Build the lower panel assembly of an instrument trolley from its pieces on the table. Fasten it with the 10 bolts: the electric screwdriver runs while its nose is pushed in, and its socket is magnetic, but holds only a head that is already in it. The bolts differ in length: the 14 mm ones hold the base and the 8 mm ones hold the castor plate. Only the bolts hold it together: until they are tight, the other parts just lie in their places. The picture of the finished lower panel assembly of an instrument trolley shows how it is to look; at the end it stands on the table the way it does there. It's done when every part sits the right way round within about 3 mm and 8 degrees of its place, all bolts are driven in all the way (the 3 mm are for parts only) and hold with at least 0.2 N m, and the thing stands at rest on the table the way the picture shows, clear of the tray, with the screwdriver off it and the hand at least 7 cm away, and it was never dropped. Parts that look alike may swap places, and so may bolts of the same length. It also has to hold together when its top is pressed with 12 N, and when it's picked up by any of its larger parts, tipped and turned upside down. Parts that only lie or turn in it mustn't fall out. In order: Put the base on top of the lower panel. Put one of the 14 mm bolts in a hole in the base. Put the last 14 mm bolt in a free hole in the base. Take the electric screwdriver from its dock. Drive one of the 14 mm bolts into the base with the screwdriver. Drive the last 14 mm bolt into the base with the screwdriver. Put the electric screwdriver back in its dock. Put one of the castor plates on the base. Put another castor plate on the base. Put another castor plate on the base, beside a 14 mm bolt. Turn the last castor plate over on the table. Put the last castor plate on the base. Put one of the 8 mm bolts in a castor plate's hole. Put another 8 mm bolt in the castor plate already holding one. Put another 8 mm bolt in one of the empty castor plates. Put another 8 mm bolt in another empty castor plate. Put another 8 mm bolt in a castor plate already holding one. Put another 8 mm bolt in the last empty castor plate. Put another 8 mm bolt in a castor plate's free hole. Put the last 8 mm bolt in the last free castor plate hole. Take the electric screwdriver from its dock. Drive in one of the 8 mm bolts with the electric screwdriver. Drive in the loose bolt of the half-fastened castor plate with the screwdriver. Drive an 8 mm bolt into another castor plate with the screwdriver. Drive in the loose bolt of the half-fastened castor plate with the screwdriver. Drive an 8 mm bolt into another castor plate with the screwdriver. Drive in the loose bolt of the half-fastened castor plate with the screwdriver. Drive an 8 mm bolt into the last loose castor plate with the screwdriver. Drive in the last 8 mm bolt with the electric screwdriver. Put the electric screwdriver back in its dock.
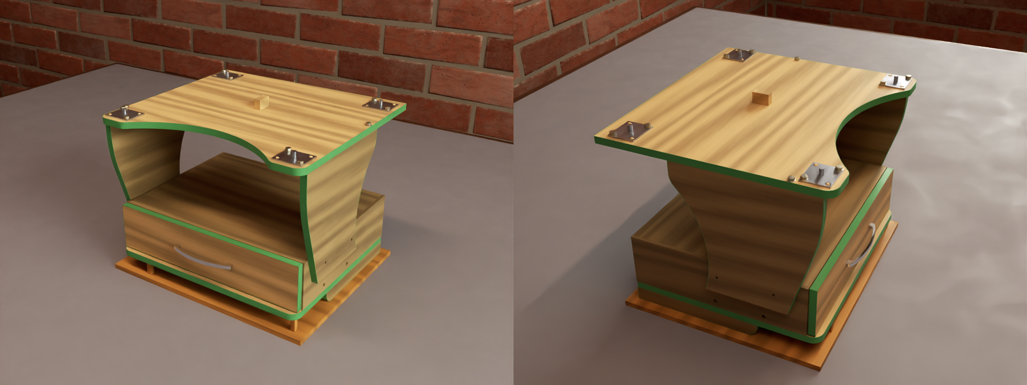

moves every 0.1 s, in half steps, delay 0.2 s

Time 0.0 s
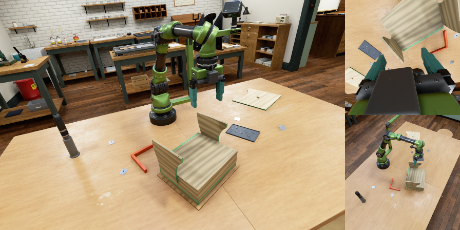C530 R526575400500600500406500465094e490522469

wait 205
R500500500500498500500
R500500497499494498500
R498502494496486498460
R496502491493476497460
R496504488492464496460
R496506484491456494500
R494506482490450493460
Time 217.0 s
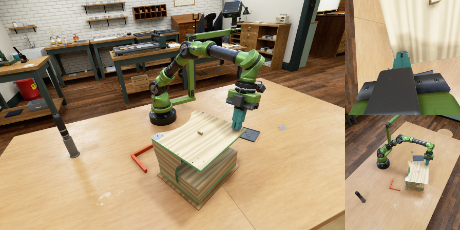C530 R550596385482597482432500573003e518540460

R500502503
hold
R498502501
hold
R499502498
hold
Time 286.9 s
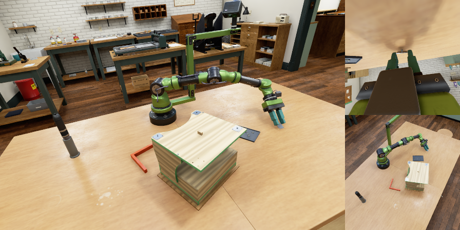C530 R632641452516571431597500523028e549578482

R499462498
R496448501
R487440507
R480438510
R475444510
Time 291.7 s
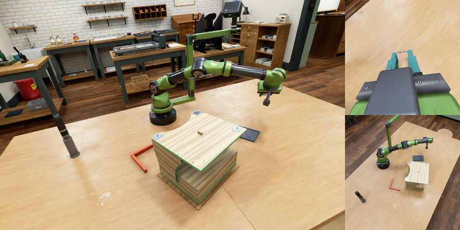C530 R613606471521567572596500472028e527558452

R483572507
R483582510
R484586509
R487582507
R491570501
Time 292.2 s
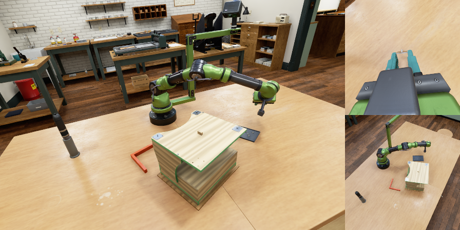C530 R609626473521566572596500472028e525562448

R494556499
R496542498
R497532500
R500522500
R501514502
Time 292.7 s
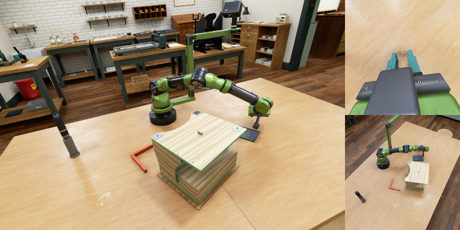C530 R607640473521566572596500472028e526569445

R501508502
R500506500
R500504500
R500502500
hold
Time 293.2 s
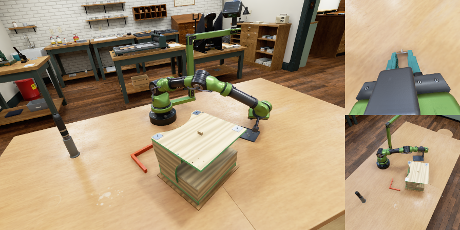C530 R608643474521567572596500472028e527570445

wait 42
R500502500498502501500
R499502498494502502500
R499502496488500504500
R499502496482500506500
R498504494476500507500
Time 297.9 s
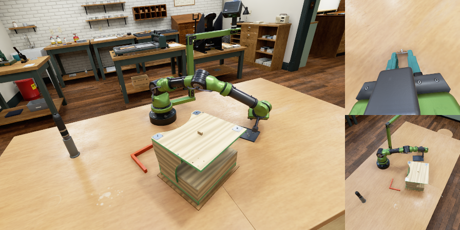C530 R607643473521570569596500471028e527568446

R497504492468500511500
R496504491464500511500
R496504491464500511500
R496506491464500511500
R499506491464500511500
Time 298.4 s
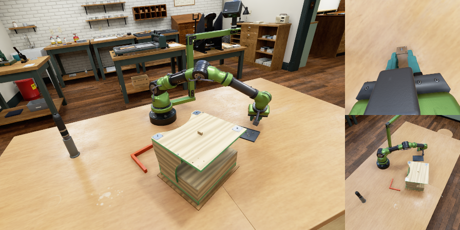C530 R607644471515586548596500471028e530559456

R500506493464500511500
R499506496465500510500
R498506497465498510500
R498506497470500509500
R499504496476500507500
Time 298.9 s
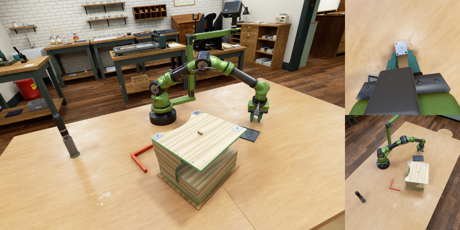C530 R606646469505598517596500471028e535553469

R499502496482500506500
R499500498490500503500
hold
hold
hold
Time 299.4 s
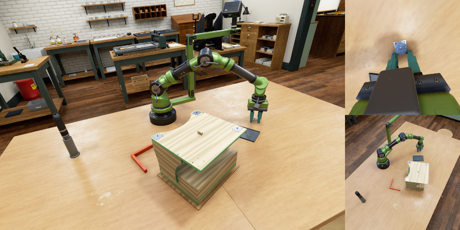C530 R606646468500600500596500471028e537553476

hold
hold
hold
R500500500500500500511
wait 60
R500498500
R501496502501500502476
R502492503503498500500
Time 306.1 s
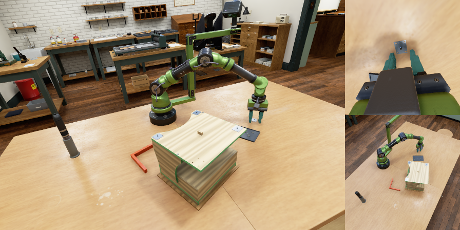C530 R606646468500600500596500471039e537553476

R501492504507494500500
R501490509515492497500
R505492514522488496500
R504494516525484497500
R503496518528482495500
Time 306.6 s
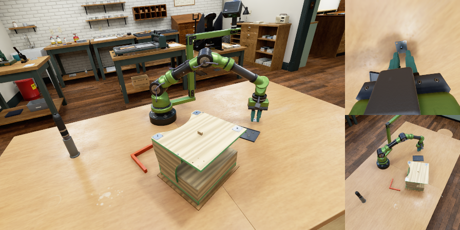C530 R606644470501600508597501475015e536553472

R504496519531484495500
R503494518529484496500
R503498515524484495500
R502500513519488496500
R501504509513492498500
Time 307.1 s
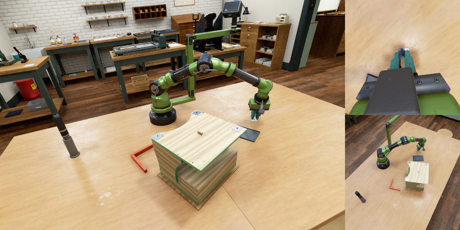C530 R607643475502594534600501491015e535559463

R501508504509496499500
R501508502
R500508500
hold
R500504500
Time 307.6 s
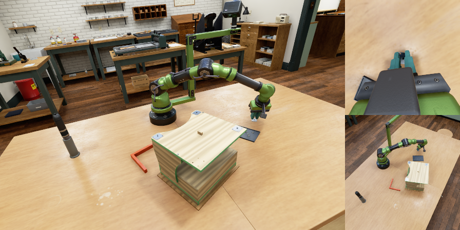C530 R608644476501590543600500497015e536562461

R500502500500500500485
hold
hold
hold
hold
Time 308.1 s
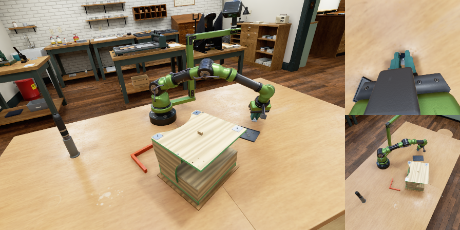C530 R608645476501590543600500497015e536563461

hold
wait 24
R500498500
R498494501
R498486497500502500500
R495478494500506500500
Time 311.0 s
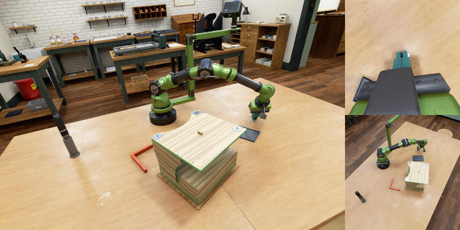C530 R607644476501591542600500497003e536562461

R488468484500516500500
R482460471500528500500
R472454458500540500500
R465448448501548502500
R462446441501552502500
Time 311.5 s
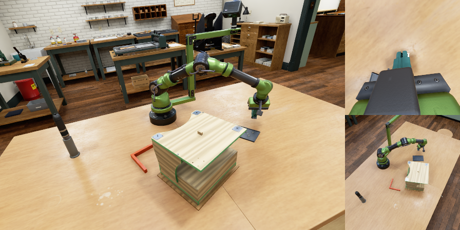C530 R603635470510591541597500476003e527552459

R461446439500554500500
R459448436500554500500
R457448433501554502500
R457448433501556502500
R458450434498556501500
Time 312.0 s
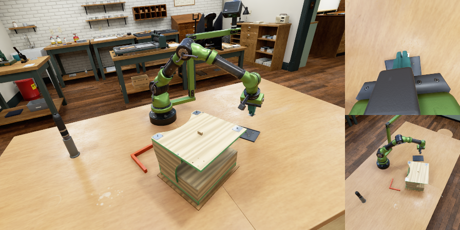C530 R593621453529590532573500432003e510535460

R457452437498554501500
R456452438500554500500
R451452435500554500500
R449452433500554500500
R450454430501554502500
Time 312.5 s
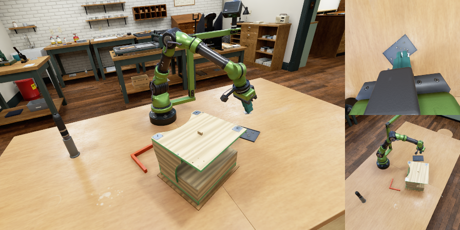C530 R580607436541591513529500404003e497525468

R451454429501554502500
R452456426500554500500
R451458425498556501500
R450460427498556501500
R451460429500554500500
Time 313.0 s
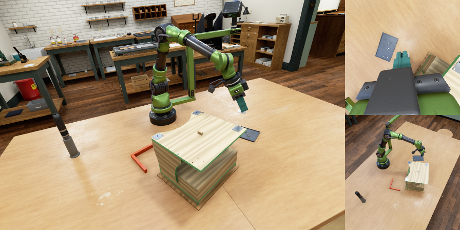C530 R567595416541591491478501403003e491521474

R450462430500554500500
R447466430500556500500
R445466426498556501500
R442466426500554500500
R441468424500554500500
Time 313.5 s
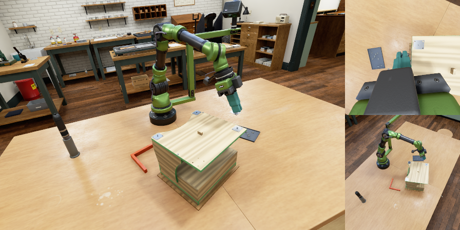C530 R552585396531591472432500427003e490520475

R441472424500556500500
R441478424498556501500
R438482427498556501500
R438488427500554500500e529524465
R439494426500554500500
